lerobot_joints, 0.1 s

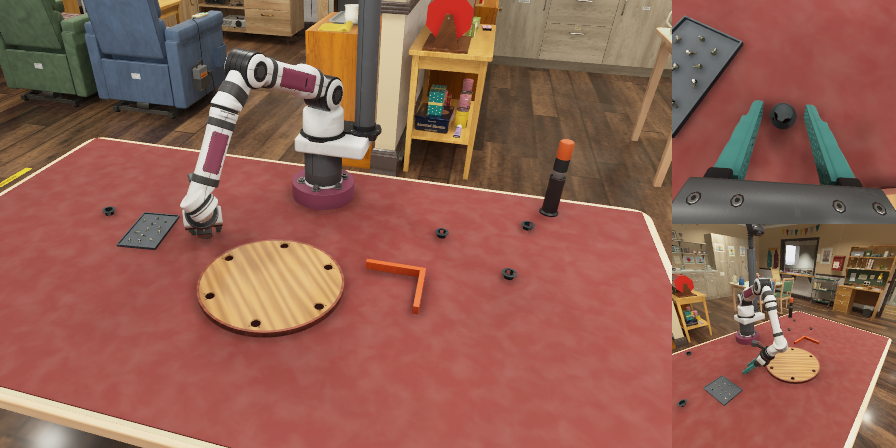R joints 16 60 88 -57 83 -47, 280 -212 20, -61 -35 -71, -49 87 0, 46. Camera 1225 368 724, -81 -22 -54, -27 96 1
{"j1.pos": 16.5, "j2.pos": 59.9, "j3.pos": 88.4, "j4.pos": -56.6, "j5.pos": 82.6, "j6.pos": -47.1, "grip.pos": 58}

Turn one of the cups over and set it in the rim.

{"j1.pos": 19.8, "j2.pos": 53.4, "j3.pos": 95.5, "j4.pos": -49.2, "j5.pos": 70.1, "j6.pos": -45.6, "grip.pos": 58}
